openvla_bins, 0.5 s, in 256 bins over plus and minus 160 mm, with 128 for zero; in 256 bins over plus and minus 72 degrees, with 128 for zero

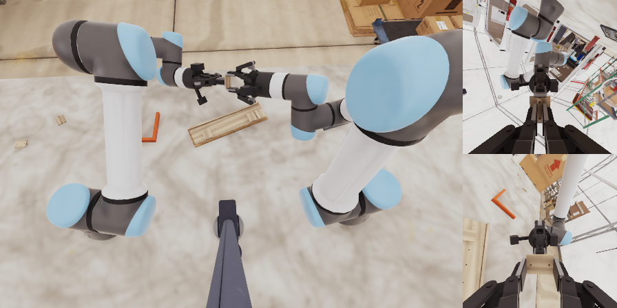R 5 -239 786, -83 -23 51, -6 -87 -49, 40. L -34 -250 810, 83 23 -51, 56 -44 70, 6. Camera 841, 0 -41 -91

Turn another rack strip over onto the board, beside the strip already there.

128 128 128 128 128 128 91 127 128 129 128 128 128 61
